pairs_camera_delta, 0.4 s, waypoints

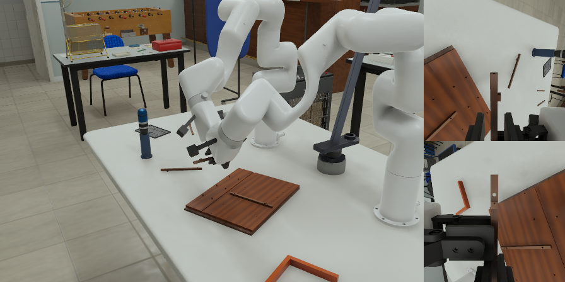R 21 24 1243, 36 88 -31, -31 42 85, 6. L 5 41 1198, -31 42 85, -36 -88 30, 22. Camera 688, -3 -92 -39

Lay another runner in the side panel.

R: position x=+2 y=+1 z=+3 rotation rx=+0.1 ry=-2.8 rz=+1.5 grip=-6 | L: position x=+39 y=-9 z=-58 rotation rx=+0.0 ry=-2.6 rz=-5.9 grip=+34
